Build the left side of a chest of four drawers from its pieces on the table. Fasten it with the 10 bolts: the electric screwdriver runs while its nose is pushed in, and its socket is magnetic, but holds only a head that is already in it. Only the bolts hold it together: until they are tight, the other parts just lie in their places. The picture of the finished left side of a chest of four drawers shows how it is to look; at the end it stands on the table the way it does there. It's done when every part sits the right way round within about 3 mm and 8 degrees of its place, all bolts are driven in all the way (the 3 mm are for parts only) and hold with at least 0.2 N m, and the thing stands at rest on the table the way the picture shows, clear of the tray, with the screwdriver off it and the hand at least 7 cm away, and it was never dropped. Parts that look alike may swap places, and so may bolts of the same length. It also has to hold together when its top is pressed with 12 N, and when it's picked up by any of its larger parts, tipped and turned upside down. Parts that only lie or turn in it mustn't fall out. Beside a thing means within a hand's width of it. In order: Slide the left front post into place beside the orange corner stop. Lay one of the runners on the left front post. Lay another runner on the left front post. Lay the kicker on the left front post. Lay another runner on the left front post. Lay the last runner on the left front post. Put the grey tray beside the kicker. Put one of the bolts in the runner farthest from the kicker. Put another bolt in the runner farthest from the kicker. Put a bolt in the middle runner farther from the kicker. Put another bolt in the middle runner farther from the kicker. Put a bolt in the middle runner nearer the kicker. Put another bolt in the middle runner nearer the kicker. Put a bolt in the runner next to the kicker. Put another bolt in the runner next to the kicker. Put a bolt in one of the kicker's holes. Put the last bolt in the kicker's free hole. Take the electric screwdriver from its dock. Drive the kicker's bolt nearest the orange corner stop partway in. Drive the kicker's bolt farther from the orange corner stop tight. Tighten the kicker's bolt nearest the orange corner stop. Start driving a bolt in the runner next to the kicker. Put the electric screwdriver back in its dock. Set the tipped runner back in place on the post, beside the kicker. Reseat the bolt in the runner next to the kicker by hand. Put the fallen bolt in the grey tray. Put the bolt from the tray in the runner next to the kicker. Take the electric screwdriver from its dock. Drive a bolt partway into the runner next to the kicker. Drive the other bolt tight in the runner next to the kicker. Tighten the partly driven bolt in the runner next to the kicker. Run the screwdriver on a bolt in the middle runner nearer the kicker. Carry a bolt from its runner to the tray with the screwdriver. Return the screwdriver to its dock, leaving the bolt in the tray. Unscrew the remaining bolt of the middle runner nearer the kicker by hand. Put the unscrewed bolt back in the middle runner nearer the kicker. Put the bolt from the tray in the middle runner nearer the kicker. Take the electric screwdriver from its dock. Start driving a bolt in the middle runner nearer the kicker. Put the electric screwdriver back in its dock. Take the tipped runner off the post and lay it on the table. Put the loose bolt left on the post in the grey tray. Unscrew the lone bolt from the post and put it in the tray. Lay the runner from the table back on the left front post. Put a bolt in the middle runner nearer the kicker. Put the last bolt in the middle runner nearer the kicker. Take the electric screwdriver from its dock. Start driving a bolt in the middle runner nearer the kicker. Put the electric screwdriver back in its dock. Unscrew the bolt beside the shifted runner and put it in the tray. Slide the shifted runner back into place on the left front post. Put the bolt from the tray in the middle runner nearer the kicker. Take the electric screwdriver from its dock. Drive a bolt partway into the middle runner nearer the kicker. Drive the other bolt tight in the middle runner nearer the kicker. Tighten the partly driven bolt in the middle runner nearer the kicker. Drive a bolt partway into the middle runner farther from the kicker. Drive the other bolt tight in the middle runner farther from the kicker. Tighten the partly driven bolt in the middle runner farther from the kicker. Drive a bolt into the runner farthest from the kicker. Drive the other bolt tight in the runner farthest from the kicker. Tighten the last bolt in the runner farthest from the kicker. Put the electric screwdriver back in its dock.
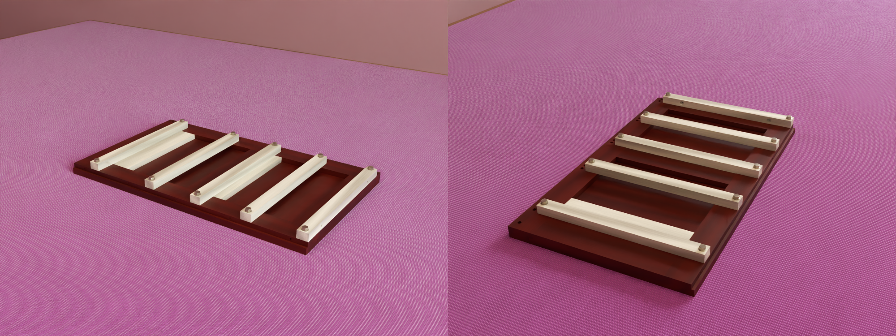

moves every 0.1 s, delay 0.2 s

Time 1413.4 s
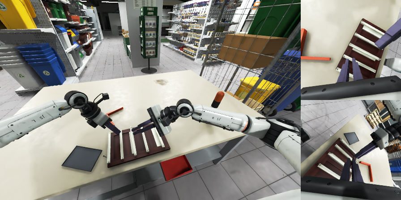C538 R479606325420560499457444571007e603568295 L455615334537593510573478435011e389553263 E484538

R481511503484506496500 L496501507510516496500
R481512503484507496500 L496501507510516496500
R480512502484507496500 L496500507510515496500
R480511502484507495500 L496500507511515496500
